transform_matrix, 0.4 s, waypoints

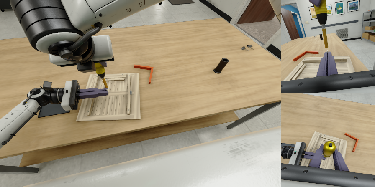R 484 64 267, 63 0 -78, -1 -100 -1, 32. L 480 77 108, 0 -99 -14, -100 0 0, 2. Base. Head -12 55. Camera 141 -15 541, 56 -12 -82, -21 -98 0
right matrix: 0.780 -0.010 0.626 0.484 -0.012 -1.000 -0.002 0.064 0.626 -0.006 -0.780 0.267; gripper: 0.032
left matrix: -0.002 -1.000 0.001 0.480 -0.141 -0.001 -0.990 0.077 0.990 -0.002 -0.141 0.108; gripper: 0.002
base: 0.000 0.000 0.000
head: -0.210 0.959

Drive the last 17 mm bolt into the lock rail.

right matrix: 0.779 -0.010 0.627 0.485 -0.012 -1.000 -0.002 0.065 0.627 -0.006 -0.779 0.261; gripper: 0.000
left matrix: -0.002 -1.000 0.002 0.480 -0.142 -0.002 -0.990 0.078 0.990 -0.002 -0.142 0.108; gripper: 0.000
